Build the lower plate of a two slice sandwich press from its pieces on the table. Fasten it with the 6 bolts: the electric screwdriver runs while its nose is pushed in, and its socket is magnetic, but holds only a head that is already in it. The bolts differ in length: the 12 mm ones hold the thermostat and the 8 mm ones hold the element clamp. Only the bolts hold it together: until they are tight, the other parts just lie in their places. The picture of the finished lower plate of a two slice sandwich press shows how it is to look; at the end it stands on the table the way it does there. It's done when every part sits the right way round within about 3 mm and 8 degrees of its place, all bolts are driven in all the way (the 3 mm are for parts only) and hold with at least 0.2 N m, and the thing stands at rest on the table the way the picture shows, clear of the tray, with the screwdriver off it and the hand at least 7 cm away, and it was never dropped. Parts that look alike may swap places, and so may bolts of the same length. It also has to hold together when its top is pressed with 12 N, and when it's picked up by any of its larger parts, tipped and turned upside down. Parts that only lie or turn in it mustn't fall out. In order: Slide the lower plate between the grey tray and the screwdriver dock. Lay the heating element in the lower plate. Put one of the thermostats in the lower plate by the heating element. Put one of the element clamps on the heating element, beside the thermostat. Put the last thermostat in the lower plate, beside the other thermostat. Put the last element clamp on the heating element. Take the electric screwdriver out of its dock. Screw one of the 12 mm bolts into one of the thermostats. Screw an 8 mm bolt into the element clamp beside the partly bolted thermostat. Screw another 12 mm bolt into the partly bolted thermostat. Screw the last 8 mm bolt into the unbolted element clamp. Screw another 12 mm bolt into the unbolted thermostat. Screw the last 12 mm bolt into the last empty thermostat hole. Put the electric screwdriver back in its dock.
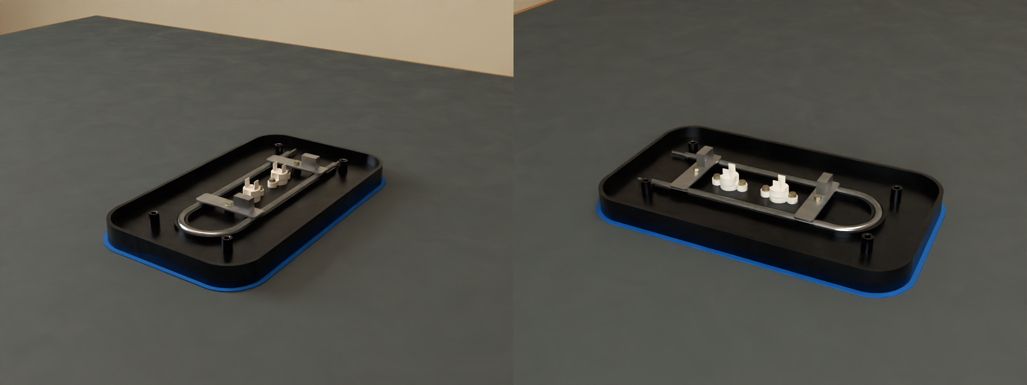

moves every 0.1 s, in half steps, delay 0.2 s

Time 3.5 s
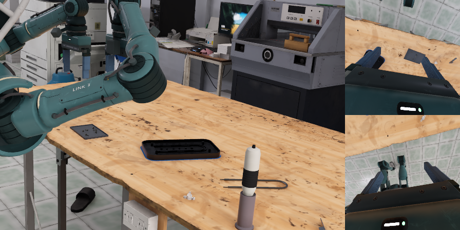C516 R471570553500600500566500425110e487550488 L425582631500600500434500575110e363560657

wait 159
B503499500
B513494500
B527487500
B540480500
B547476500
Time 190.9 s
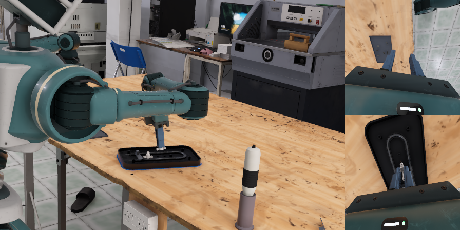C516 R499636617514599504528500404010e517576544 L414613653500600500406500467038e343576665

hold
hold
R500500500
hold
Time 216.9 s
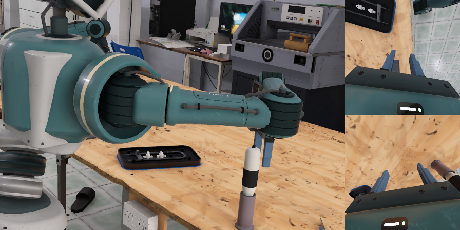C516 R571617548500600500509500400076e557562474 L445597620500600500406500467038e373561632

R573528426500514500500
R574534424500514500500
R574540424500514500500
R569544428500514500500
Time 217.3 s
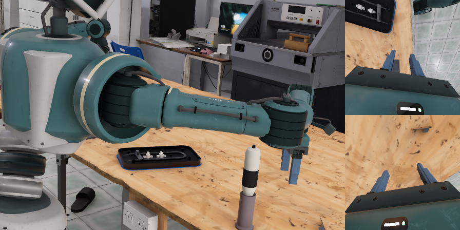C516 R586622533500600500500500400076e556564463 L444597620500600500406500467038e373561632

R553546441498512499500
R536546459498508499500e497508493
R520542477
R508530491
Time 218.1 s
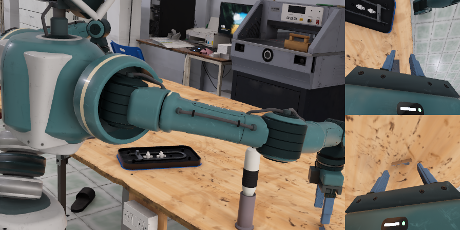C516 R603638515499600500488500401076e555568458 L445597620500600500406500467038e373561632

hold
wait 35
R501502498
R508514498
R514528500
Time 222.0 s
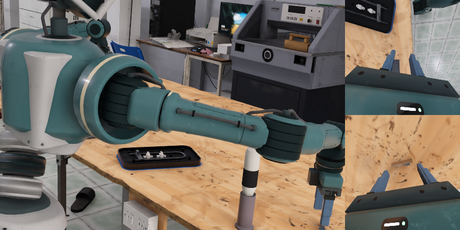C516 R603639515500600500488500401076e555569459 L445597620500600500406500467038e373561632

R514532500
R508528498501498498500
R503522499
R500516500
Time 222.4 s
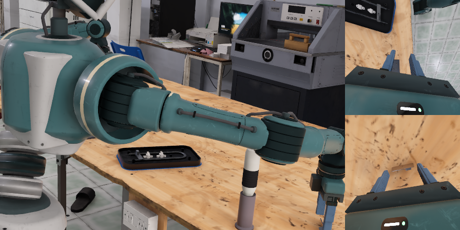C516 R605643515499600500488500401076e555571461 L445597620500600500406500467038e373561632

hold
R500504500
hold
hold
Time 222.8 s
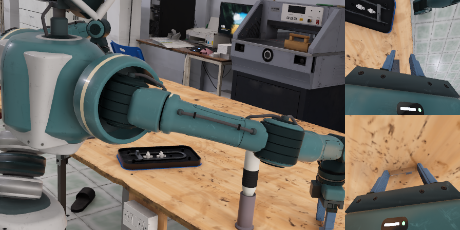C516 R605647515500600500489500401076e555572462 L445597620500600500406500467038e373561632

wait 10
R500500500500500500460
R500500500500500500460
R500500500500500500460
R500500500500500500460
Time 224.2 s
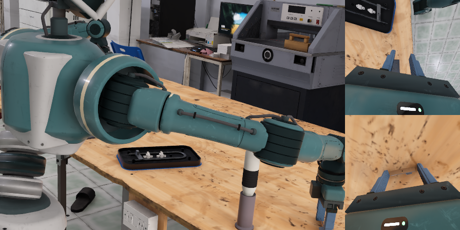C516 R605647515500600500489500401072e555572462 L445597620500600500406500467038e373561632

R500500500500500500490
R500500500500500500490
R500500500500500500490
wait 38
R500494500
R500476500
R501454498
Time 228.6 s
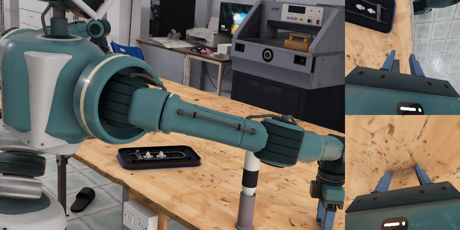C516 R605647515500600500489500401063e555572462 L445597620500600500406500467038e373561632

R502432497
R500418500
R495406504
R487400513
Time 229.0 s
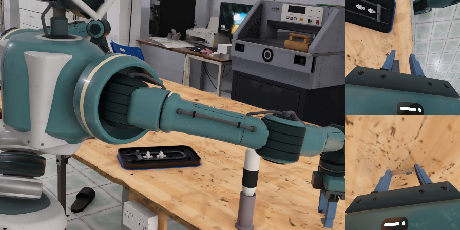C516 R606638514500600500489500401063e555569460 L445597620500600500406500467038e373561632

R476402522
R466412530
R457420536
R453428539
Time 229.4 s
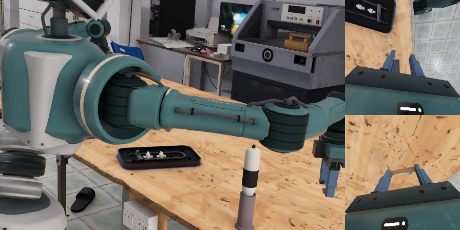C516 R603618517501600501489501401063e555562458 L444597620500600500406500467038e373561632

R456442534
R467460524e502478508
R477474516 Le498498499
R483482511
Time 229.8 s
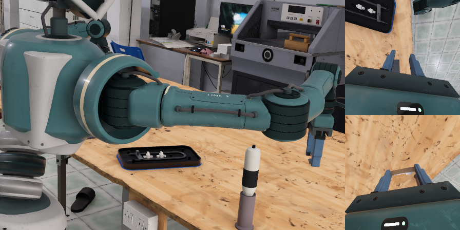C516 R594603524501600500489500401063e555557459 L444597620500600500406500467038e373561632

R487490508
R493492507
hold
hold
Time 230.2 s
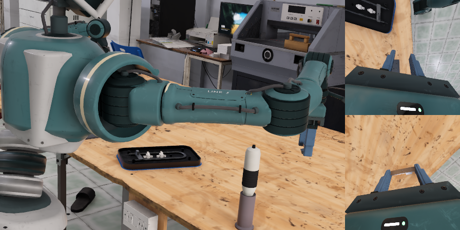C516 R590599527500600500489500401063e555555460 L444597620500600500406500467038e373561632

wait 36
B500501500
B500504500
R500498500 B500510500
B500517500
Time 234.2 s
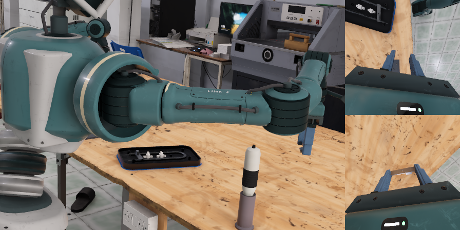C516 R589598527500600500489500401063e555555460 L444597620500600500406500467038e373561632

R499498502 B500523500
B500527500
B500531500
B500534500
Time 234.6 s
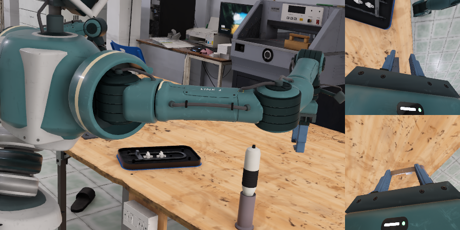C516 R585598532500600500489500401063e551555465 L440597625500600500406500467038e369561636

B499536500
B499537500
B500536500
B500535500
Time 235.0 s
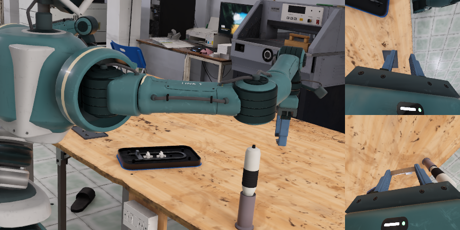C516 R576598542500600500489500401063e542555475 L431597635500600500406500467038e360561647

B500533500
B500530500
B500525500
B500520500
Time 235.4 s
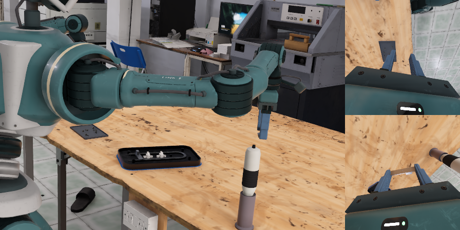C516 R566598553500600500489500401063e532555487 L421597647500600500406500467038e350561658

B500514500
B500508500
hold
hold
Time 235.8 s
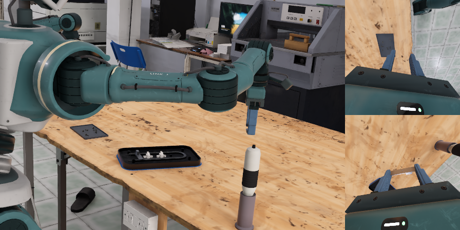C516 R560598560500600500489500401063e526555493 L415597653500600500406500467038e344561665

hold
hold
hold
hold
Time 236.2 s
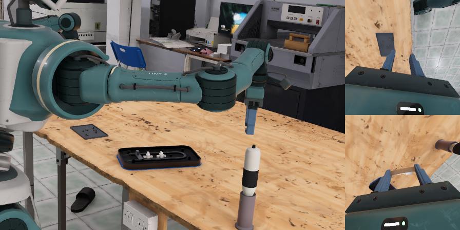C516 R560598561500600500489500401063e526555494 L415597654500600500406500467038e343561665

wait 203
R488500507505502503500 L511500491499508494485
R466500519513506506500 L531500475498522484500
R439502531525508509500 L552500453496538473500
R412502543536512514500 L572498435495552463500
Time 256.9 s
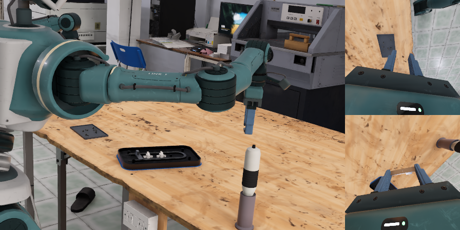C516 R558598562499600503488502401063e526555493 L417597652503600500404503471028e344561665

R398500550541514517500 L585496422496560455500
R393498557545516520500 L590494418499562451500
R395496558545516520500 L589494420502560449500
R398494557543514521500 L590494421506560447500
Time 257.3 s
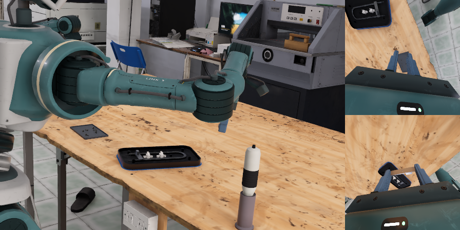C516 R540598571491596528478525406063e524559485 L432596638528596492405529507023e347563667

R398494557545512522500e486512467 L592492419512558446500e539524509
R398494557545512522500 L590490421516554443500
R396494556544512524500 L590488421521550439500
R394496552543512526500 L586490420523548439500
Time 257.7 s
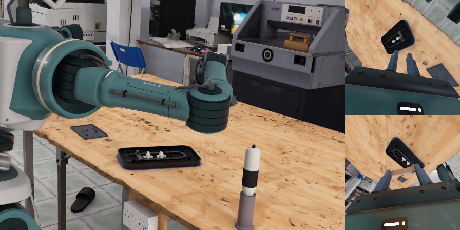C516 R519598582482580557464549420063e521562478 L451595622555581479433558546023e355568669

R404496547540510524500 L583490421525544440500e568552499
R420494538533508519500e501518503 L581492424525538444500
R442494529526506515500 L572498437520528455500
R461494520518504509500 L557506456513518470500
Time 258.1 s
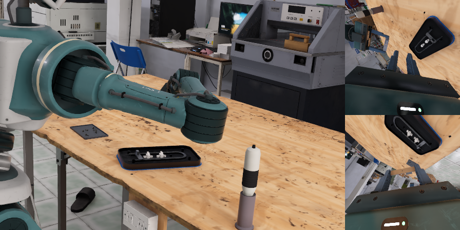C516 R498597592476557579449561440063e519567475 L469593605576557468480567572023e368577669

R473500511512502508500 L543514475507508486500
R483498508507502504500 L533516486
R489498505505500503500 L523514491501500498500
R496498502502500501500 L513510494
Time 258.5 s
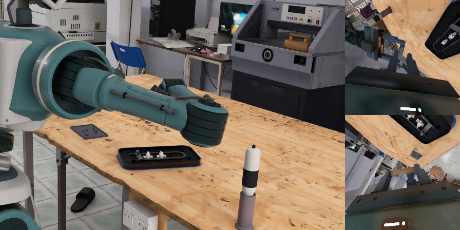C516 R491596596475545585443564449063e520569476 L480594597581545463501562578023e380585667

R500500500 L507506497
hold
L503500499
hold
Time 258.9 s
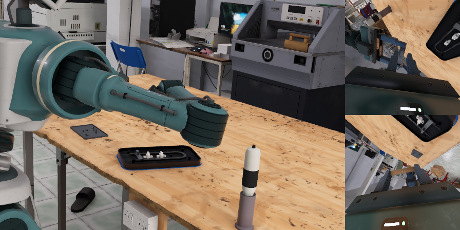C516 R490596597475544586442564450063e520570476 L483596596582545464501562579023e384588665

L500500500
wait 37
L500500500500500500490
L503500499
L507502497498500499500
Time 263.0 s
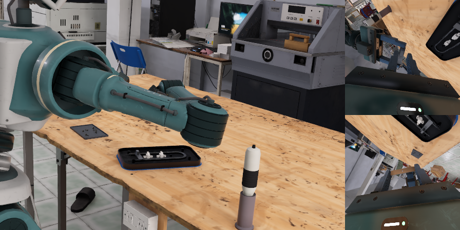C516 R490596597475544586442564450063e520570476 L483596596582545464501562579023e384588665

L509504497
L509504497498502499500
L508502496
L507502497498500499500
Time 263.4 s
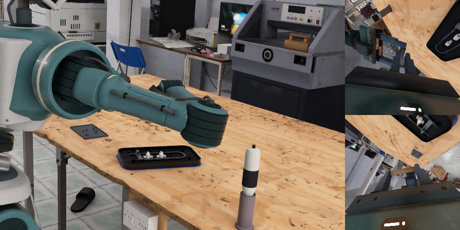C516 R490596597475544586442564450063e520570476 L484596595582544463501562578013e385589665

L507502497
L507502497
L507502497
L504504498
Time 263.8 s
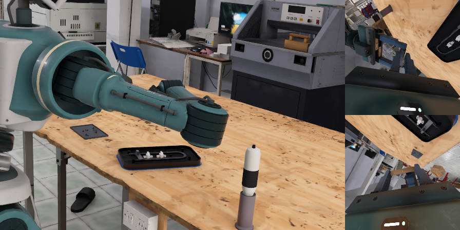C516 R490596597475544586442564450063e520570476 L486597594582543462502563577013e386590664

L504504498
L504502498
L506502499
L507502497
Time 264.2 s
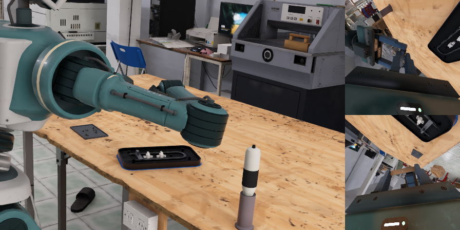C516 R490596597475544586442564450063e520570476 L487598594582543462502563578013e387590664

L507502497
L506504499
L506504499
L500500500
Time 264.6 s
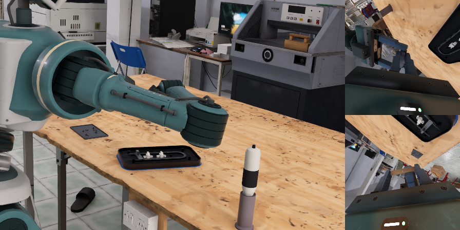C516 R490596597475545586442564450063e520570476 L488598593582543462502563577013e388591663

R497498501 L497498501
hold
R500500500
hold
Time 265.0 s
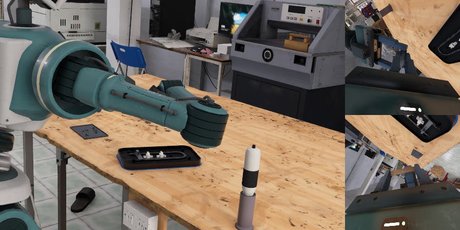C516 R490596597475545586442564450063e520570476 L488598593582543462502563578013e388591663

hold
L500500500500500500487
hold
hold
hold
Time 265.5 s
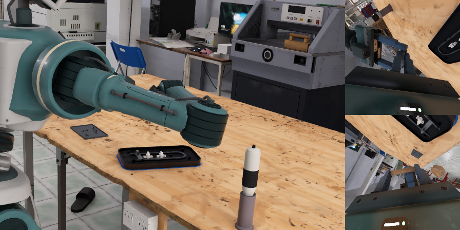C516 R490596597475544586442564450063e520570476 L488598593582543462502563578008e388591663

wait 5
R500500500500500500514
R500500500500500500512
hold
hold
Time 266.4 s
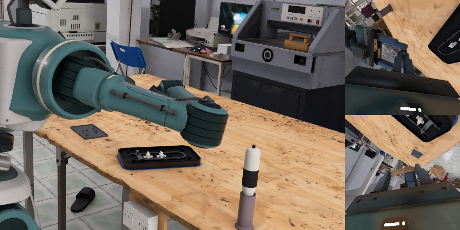C516 R490596597475544586442564450070e520570476 L488598593582543462502563577007e388591663

hold
R503492485
R506484468
R510480463 L500500500
R510482471
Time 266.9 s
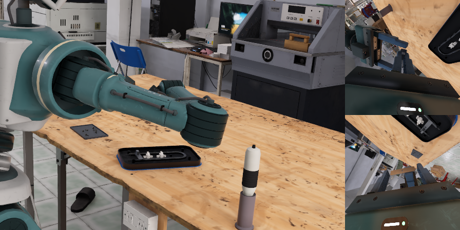C516 R490596596475544586442564450075e519569475 L488598594582543462502563577007e388591663

R507488478
R505492484
hold
hold
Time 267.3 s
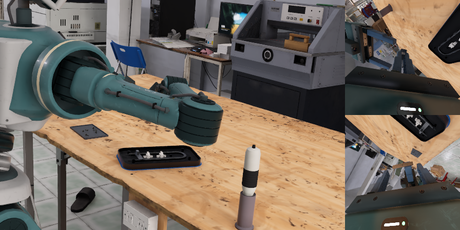C516 R492592589475544586442565450075e516566468 L488598594582543462502563578007e388591663

R500500500
hold
hold
hold
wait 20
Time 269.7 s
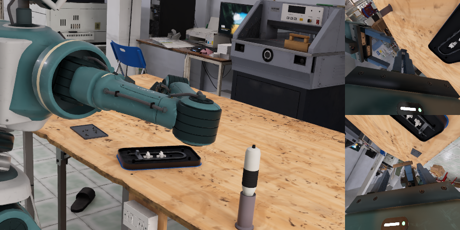C516 R493591588475544586442564450075e515565466 L488598593582543462502563578007e388591663

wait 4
R501500498498500499500 L502502501502502501500
R512502482493498496500 L507510507512508503500
R528504461484496492500 L513522516526516508500
R545508436476496486500 L520536525543526511500
R555510416469494482500 L527546532554534516500
R562510406464492481500 L529550536559542520500
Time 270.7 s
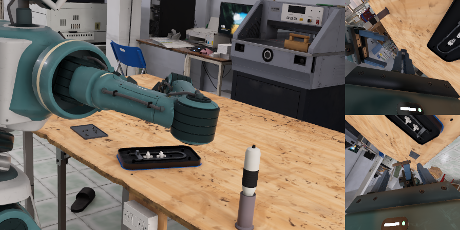C516 R495592584475550583445563446075e513564464 L489600595579549462505556583007e390587665

R565510404463490480500 L527550539561546521500
R570508405463490480500 L526550541558548521500
R571508403462490482500 L526550544557552523500
R571508403462490482500 L526548544551556524500
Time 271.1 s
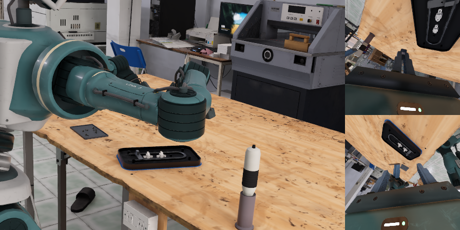C516 R507594566479571567456555429075e506559455 L495611603560572467526521594007e401573665

R572510406462490482500 L525548543546558525500
R570508405461490484500 L525548543542560527500
R569506402461490484500 L526548544539562528500
R567504403461488484500 L527546542535562530500
